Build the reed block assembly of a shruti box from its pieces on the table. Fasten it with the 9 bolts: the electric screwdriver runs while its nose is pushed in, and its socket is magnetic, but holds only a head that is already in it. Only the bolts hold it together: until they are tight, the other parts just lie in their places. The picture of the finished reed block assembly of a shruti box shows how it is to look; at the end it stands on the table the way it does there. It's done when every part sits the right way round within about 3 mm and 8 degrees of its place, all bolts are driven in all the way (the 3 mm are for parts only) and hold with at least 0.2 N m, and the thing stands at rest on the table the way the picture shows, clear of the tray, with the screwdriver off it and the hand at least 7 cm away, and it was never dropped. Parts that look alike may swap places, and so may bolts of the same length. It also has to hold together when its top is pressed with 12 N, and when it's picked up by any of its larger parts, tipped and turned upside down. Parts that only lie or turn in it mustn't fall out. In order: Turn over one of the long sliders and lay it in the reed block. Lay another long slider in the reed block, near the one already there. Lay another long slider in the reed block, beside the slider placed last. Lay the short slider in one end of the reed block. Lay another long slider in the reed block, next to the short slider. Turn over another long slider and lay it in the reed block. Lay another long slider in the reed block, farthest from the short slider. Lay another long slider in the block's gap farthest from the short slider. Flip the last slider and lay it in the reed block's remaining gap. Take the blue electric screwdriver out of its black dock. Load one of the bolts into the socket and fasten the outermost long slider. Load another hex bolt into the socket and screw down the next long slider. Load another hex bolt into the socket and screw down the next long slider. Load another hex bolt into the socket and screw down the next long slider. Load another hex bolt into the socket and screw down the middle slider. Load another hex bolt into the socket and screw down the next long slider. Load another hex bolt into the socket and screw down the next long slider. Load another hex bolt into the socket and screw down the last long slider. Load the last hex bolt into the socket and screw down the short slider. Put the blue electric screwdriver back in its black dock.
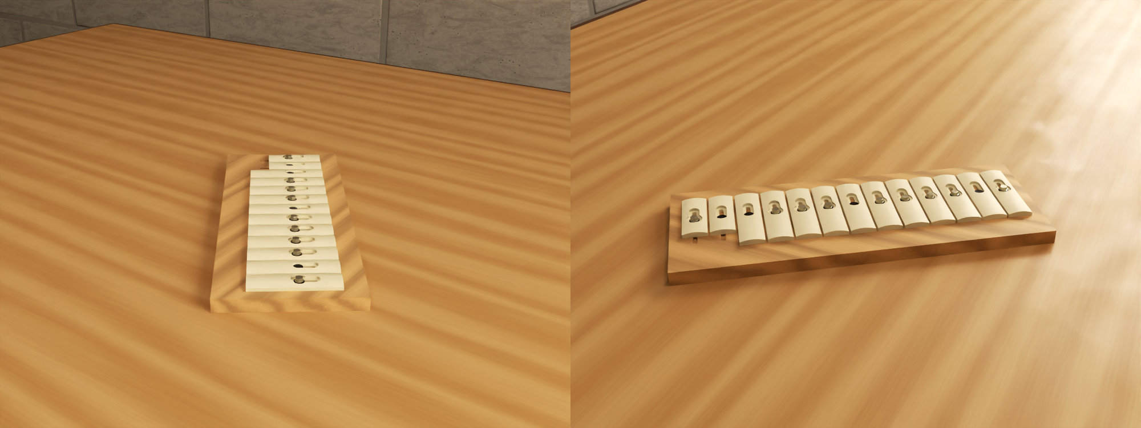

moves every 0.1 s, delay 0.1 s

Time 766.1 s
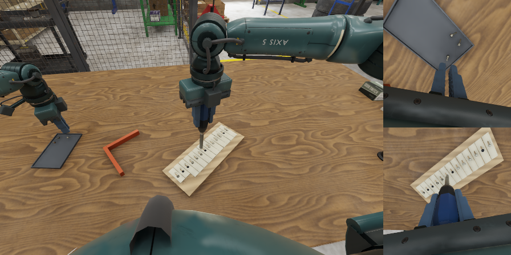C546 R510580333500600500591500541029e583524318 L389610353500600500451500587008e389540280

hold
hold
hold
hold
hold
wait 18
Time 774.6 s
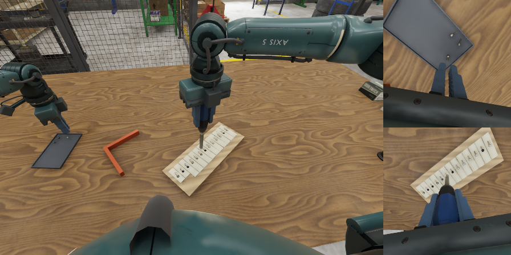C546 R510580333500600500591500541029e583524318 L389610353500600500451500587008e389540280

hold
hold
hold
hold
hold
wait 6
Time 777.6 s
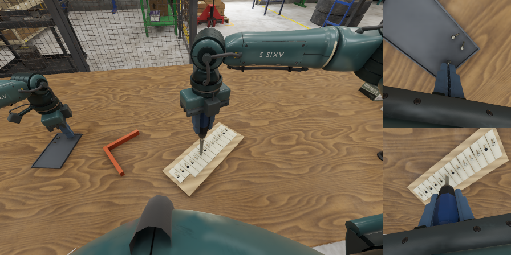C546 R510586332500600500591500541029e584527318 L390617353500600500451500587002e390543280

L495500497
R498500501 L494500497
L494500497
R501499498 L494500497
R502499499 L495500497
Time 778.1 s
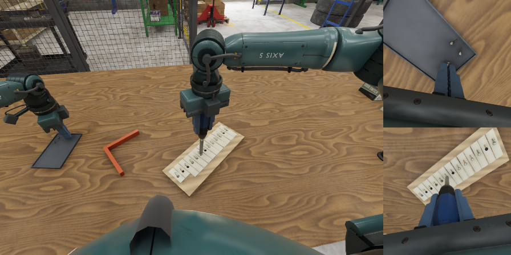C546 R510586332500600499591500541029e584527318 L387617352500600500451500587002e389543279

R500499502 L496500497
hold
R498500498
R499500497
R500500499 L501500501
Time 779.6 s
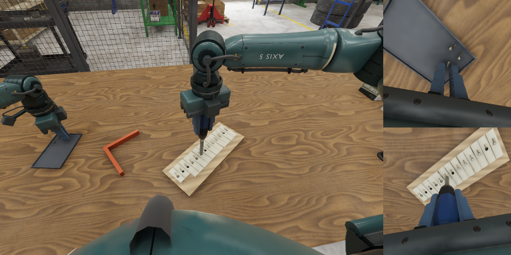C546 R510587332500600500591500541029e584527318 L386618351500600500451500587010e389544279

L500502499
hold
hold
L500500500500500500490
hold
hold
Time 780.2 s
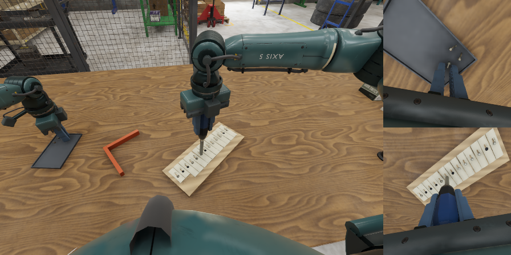C546 R510587332500600500591500541029e584527318 L386619351500600500451500587003e388544278

hold
hold
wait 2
L500497500
L500493500
L500488500
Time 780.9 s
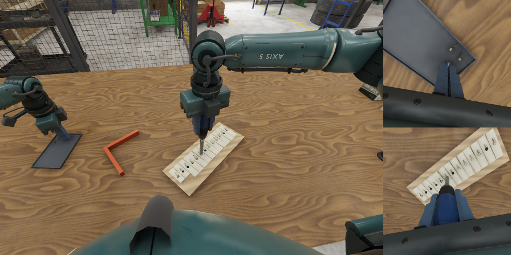C546 R510587332500600499591500541029e584527318 L386618351500600500451500587002e388543278

L500485500
L499487500
L499493500
hold
hold
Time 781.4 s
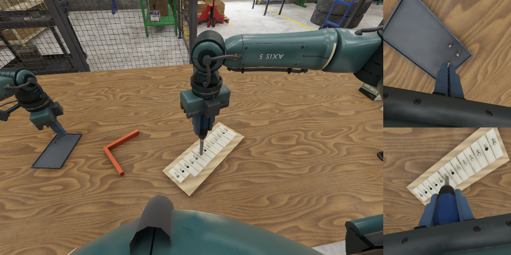C546 R510587332500600500591500541029e584527318 L386613351500600500451500587002e387541278

hold
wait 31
L502495499500502499500
R500500501 L505488496500504499500
L509486494500511497500
L513490491501520495500
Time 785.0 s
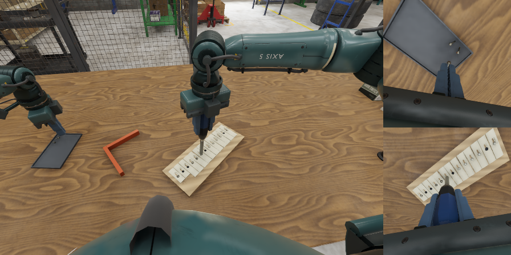C546 R510587332500600499591500541029e584528318 L388609350502600500458500591002e386539276

R500500500 L516494489501526493500
R500500499 L517495488502528493500
L517495489503528492500
R499500499 L517496489503528492500
R498500499 L516497489504528493500
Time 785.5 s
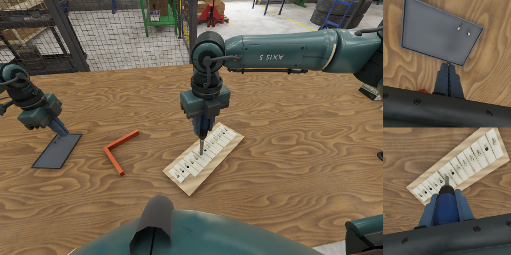C546 R510587332500600500591500541029e584528318 L397606344515599501507498600002e381539270

L517498489505528493500
L517497489506528493500
L517497489507528493500
R500500500 L517497489508527493500
R501500501 L517498488508527493500
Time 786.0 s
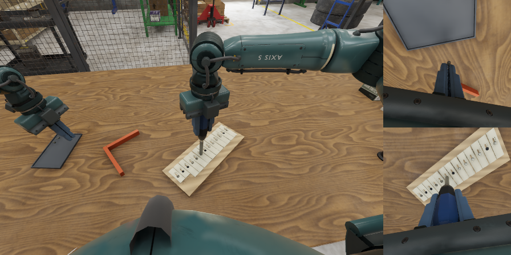C546 R510587332500600500591500541029e583528318 L405605339526596501550485585002e378541264

L517498489508527493500e495500491
R501500501 L517498489509527493500
R501500501 L518498489510526493500
R500501500 L518498488511526493500
Re499496501 L517498488512526492500
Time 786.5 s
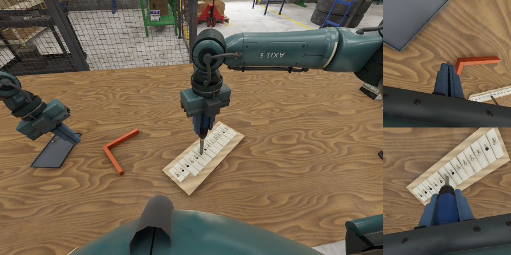C546 R510586332500600499591501541029e584527318 L414602333539592501581465548002e375542259

R499502499 L517499488512526492500e496504490
L517499488513525493500
L518501488513525494500
R500501500 L518498490515525493500
L517499489515524493500
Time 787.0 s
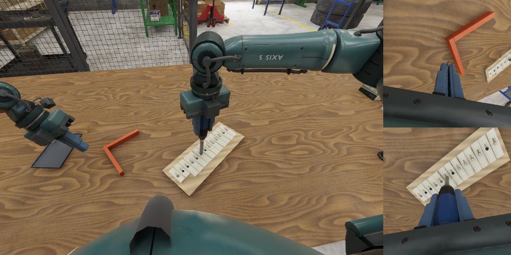C546 R510587332500600500591500541029e584528318 L425603326552585502585448491002e373545254

L516498488516523493500
L516497488516523493500
L517497489517523493500
L517498490517523493500
L516498490518522493500
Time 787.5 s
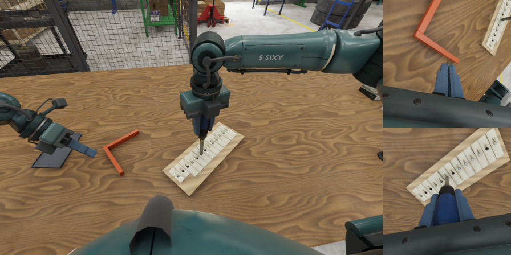C546 R510587332500600500591500541029e584528318 L433601320562578502567448447002e372548249

L517497489519522493500
L517497488519521493500
L517496489519520493500
L517495489520520493500
L517495489521520493500
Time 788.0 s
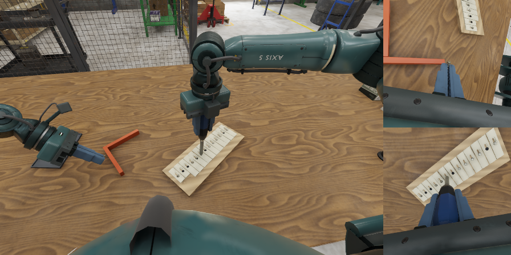C546 R510587332500600500591500541029e584528318 L441600315572569502534468412002e371550245

L516495488522519494500
L516495489522518493500
L514497491518515494500
L510498494512509496500e500499498
L505499497506505498500
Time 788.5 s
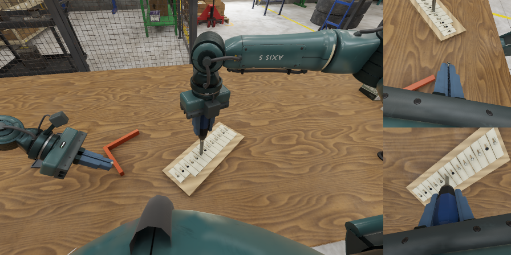C546 R510587332500600500591500541029e584528318 L450598309580560502502501400002e371552242

L501499499
hold
L500500500
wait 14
R500502500
R500503500
R500504500
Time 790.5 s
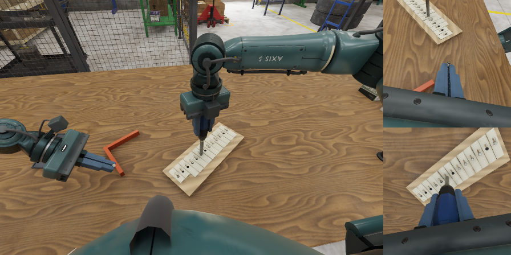C546 R510588332500600500591500541029e584528318 L450598309581559502500504400002e371552242

R500504500
hold
hold
hold
hold
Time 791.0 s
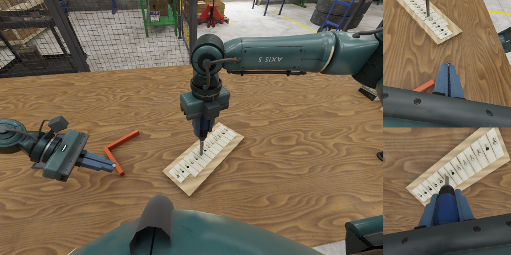C546 R510588332500600500591500541029e584528318 L450598309581559502500504400002e371552242

hold
hold
R500503500
hold
R500504500
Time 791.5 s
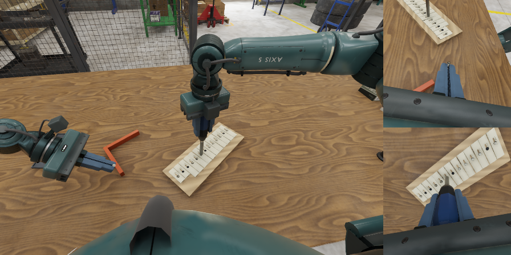C546 R510588332500600500591500541029e584528318 L450598309581559502500504400002e371552242

hold
hold
hold
hold
hold
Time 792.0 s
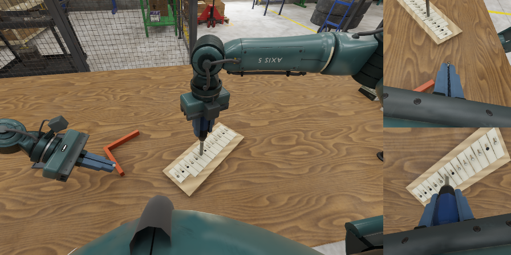C546 R510589332500600500591500541029e584529318 L450598309581559502500504400002e371552242

hold
hold
hold
hold
hold
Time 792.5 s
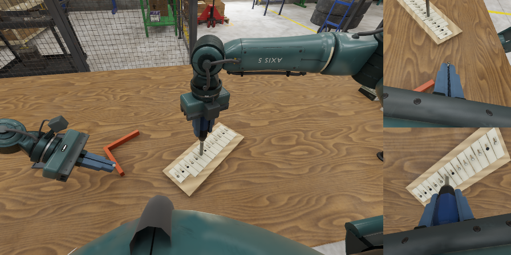C546 R510589332500600500591500541029e584529318 L450598309581559502500504400002e371552242

hold
hold
hold
hold
hold
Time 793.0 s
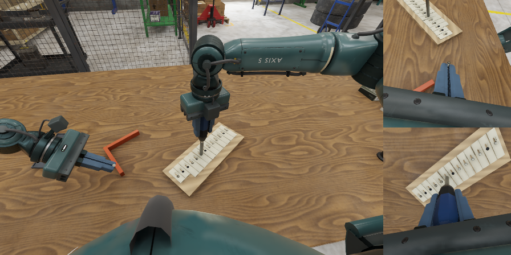C546 R510589332500600500591500541029e584529318 L450598309581559502500504400002e371552242

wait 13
R499504500
hold
hold
R500504500
hold
hold
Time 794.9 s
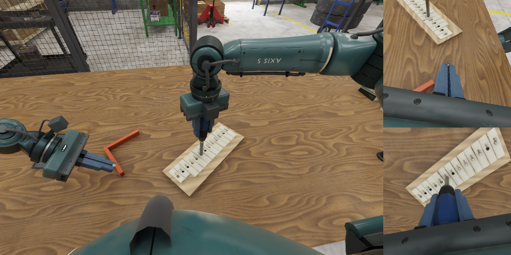C546 R510589332500600500591500541029e583529318 L450598309581559502500504400002e371552242

hold
hold
hold
hold
R500504500
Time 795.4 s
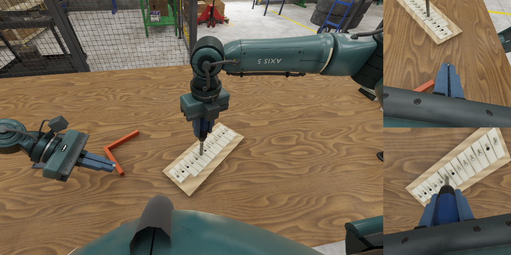C546 R510589332500600500591500541029e584529318 L450598309581559502500504400002e371552242

hold
hold
hold
hold
hold
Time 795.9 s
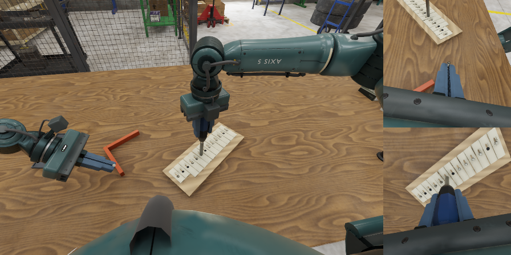C546 R510589332500600500591500542029e584529318 L450598309581559502500504400002e371552243

hold
hold
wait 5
R500501500
R500498500
R503498501499500503500
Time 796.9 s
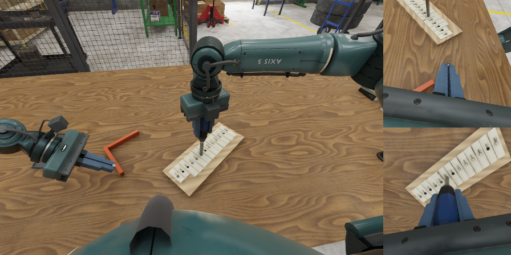C546 R510589332500600500591500541029e584529318 L450598309581559502500504400002e371552242

R507499503497500507500
R511500505495500512500
R515501506493500515500
R516502507493500517500
R517504508493500517500
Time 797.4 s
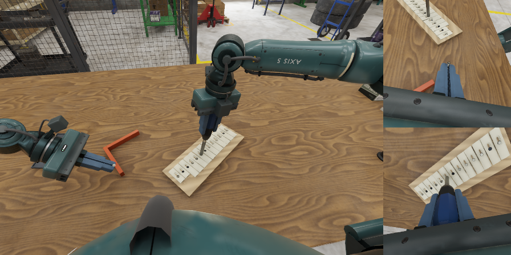C546 R515589334481598491589521540029e598535312 L450598309581559502500504400002e371552242

R515503507494500515500
R513502506495500512500
R510499505497500508500
R507496504498500506500
R505495502498500504500
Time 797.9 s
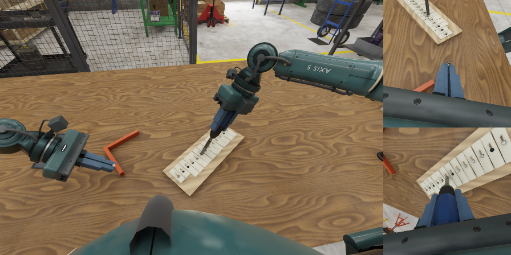C546 R522590338459589482581545537029e607540305 L450598309581559502500504400002e371552242

R503496501
hold
R500498500
hold
hold
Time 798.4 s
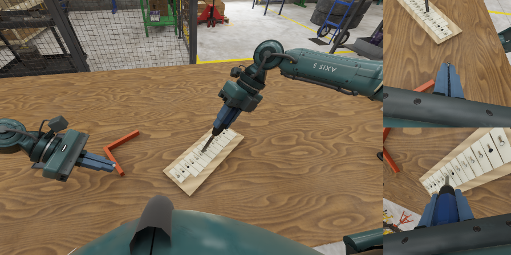C546 R523589338457588481580547536029e608540305 L450598309581559502500504400002e371552242

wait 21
R498496499
R492486495501500500500e498491502
R485474491502500500500
R478464489503501499500
R473461488503501499500
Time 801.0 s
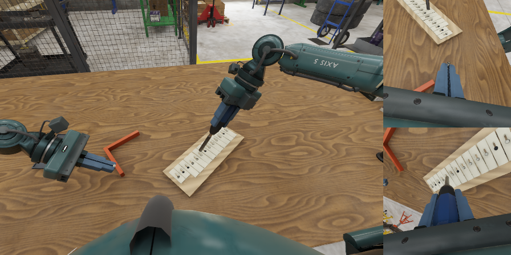C546 R519582335457589483581546537029e606536307 L450599309581559502500504400002e371553242

R468462485504501500500
R464467482504501501500e479480512
R459475480503501500500
R455483479503500500500
R453491479504500500500
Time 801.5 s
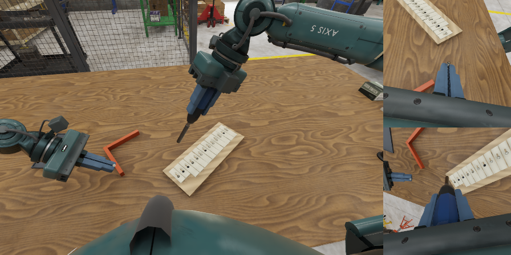C546 R497564325458590490582542539029e593526314 L450598309581559502500504400002e371552242

R452498479504501500500e461487514
R452501479503501500500
R452502478503501501500
R454503477504501501500
R460504480e459489504
